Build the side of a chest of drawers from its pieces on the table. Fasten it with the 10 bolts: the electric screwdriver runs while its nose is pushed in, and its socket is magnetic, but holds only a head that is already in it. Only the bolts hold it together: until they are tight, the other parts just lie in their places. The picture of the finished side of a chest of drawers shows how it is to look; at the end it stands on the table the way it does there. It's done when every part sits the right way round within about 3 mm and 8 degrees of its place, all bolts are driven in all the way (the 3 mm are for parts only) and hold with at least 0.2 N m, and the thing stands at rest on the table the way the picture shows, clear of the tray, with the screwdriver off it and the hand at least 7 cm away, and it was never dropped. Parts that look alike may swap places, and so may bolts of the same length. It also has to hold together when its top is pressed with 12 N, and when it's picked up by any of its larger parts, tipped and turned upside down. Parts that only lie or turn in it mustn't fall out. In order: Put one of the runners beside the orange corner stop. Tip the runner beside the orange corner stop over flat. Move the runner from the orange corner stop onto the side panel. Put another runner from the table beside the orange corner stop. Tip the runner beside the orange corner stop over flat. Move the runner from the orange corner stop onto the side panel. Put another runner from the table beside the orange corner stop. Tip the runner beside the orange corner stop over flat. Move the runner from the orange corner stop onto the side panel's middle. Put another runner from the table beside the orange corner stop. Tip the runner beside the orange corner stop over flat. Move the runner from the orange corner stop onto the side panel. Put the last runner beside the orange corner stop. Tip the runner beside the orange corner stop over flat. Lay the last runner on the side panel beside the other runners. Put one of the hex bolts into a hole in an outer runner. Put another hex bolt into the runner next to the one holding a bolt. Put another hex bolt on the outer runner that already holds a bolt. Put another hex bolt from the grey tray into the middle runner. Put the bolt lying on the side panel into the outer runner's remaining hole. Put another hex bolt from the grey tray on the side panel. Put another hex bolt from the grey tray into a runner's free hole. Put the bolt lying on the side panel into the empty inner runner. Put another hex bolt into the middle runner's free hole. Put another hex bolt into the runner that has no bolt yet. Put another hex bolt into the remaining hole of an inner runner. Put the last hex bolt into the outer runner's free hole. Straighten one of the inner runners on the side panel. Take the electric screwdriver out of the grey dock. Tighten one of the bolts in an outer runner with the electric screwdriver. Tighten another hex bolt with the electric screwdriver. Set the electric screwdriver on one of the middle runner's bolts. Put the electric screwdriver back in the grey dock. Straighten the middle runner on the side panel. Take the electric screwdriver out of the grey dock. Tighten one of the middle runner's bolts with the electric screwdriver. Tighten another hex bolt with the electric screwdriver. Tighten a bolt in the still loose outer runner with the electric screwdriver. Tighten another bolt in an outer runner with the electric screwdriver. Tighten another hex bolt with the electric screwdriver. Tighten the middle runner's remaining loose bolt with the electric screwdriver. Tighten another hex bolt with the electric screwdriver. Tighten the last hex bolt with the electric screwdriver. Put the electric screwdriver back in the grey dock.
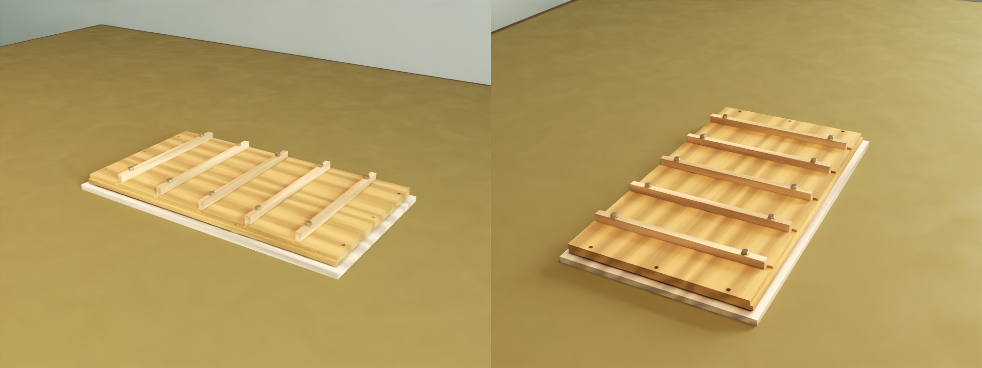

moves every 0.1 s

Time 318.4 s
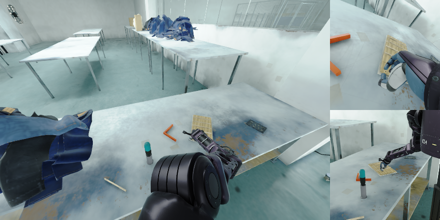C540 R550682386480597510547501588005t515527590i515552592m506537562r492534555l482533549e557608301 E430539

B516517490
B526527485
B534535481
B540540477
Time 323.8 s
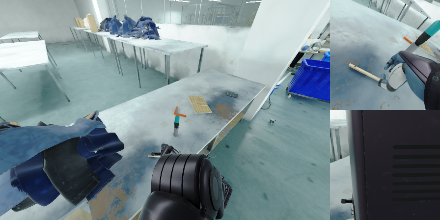C540 R494686355478598502510500600006t514526591i515553592m506537562r492534555l482533549e546624283 E430539

R492515495500498500500
R498515498
R500512499
R500509500
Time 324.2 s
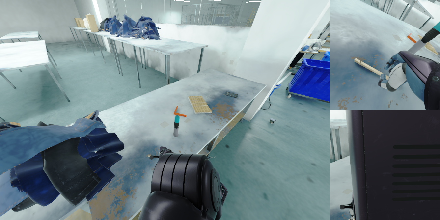C540 R492692354478597502508500600006t514526591i515553592m506537562r492534555l482533549e543626282 E430539

hold
R499501499
hold
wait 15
Rt500501500
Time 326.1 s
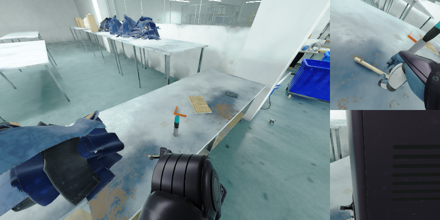C540 R492693354478598502508500600006t514526591i515553592m506537562r492534555l482533549e543626282 E430539

R499502501
R498506503501500500500
R496509505502501500500
R495511505503501500500
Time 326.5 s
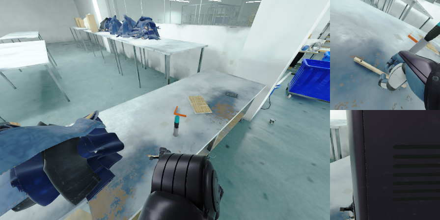C540 R491696356478597504509498600005t515527591i515553592m506537562r492534555l482533549e540627283 E430539

R496510503
R498509501
R499507500
R500506499
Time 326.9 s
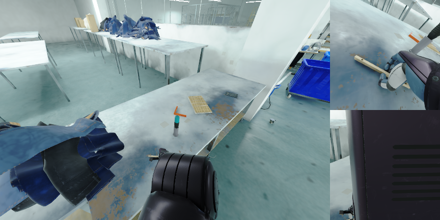C540 R490699356478597505509497600005t515527591i515553592m506537562r492534555l482533549e537629283 E430539

R500503499
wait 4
Rt499499500
R499499500
R499497499
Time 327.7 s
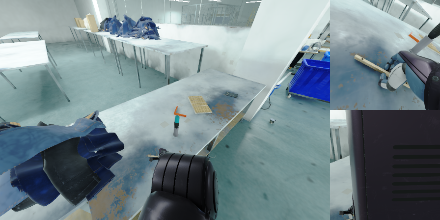C540 R490699357478597505509497600006t514526590i515553592m506537562r492534555l482533549e537629283 E430539

R500496499
hold
hold
Rt501503500i501496500
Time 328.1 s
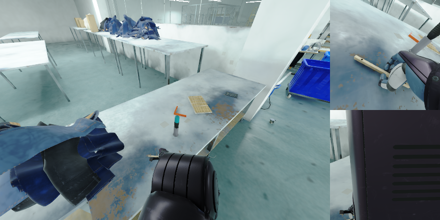C540 R491699356478597505509497600006t514526590i515553592m506537562r492534555l482533549e537629283 E430539

Rt501505500i501495500
Ri501495500
Rt500503500i500495500
Rt499502500i500495499
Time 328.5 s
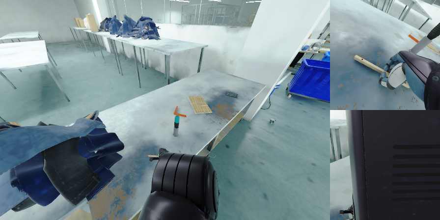C540 R491699356478597505509497600000t515530591i515547592m506537562r492534555l482533549e537629283 E430539

Rt500499499i500499499
Rt501502498i501497498m500500499r500500499l501500499
Ri501497498m500500497r500500497l501500498
Rt500504498i500496498
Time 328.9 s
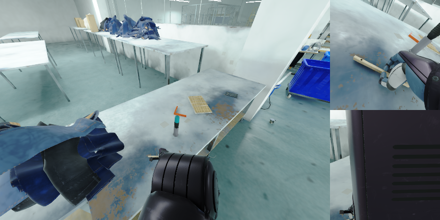C540 R491699356478597505509497600000t515530590i516546592m506537560r492534553l483533548e537629283 E430539

Rm500500497r500500498l500500498
Rm500500497r500500498l500500498
Ri501497499r500500498
Rm500500497r500500498l500500498
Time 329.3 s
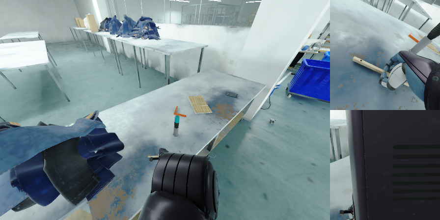C540 R491699356478597505509497600000t515530590i516546592m506537557r492534551l482533546e537629283 E430539

Rr500501498l500501499
Rt501504499l500501499
hold
Ri500496498
